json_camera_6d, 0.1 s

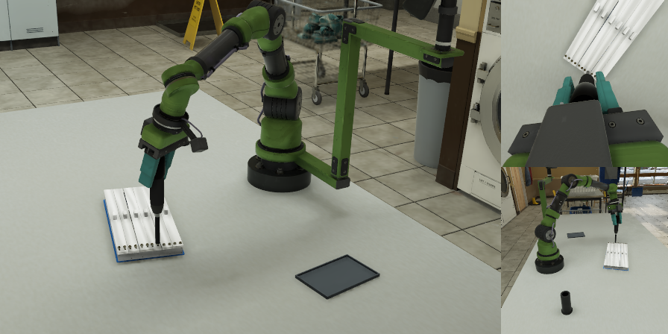R -197 18 1439, -30 81 50, 50 -32 81, 37. Camera 1538, 3 -92 -40
{"arm": {"position": [-0.197, 0.018, 1.439], "rotation": [-0.815, -0.492, 0.306, 0.496, -0.318, 0.808], "gripper": 0.037}}

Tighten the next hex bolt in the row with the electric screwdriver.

{"arm": {"position": [-0.195, 0.021, 1.442], "rotation": [-0.818, -0.488, 0.304, 0.496, -0.333, 0.802], "gripper": 0.000}}
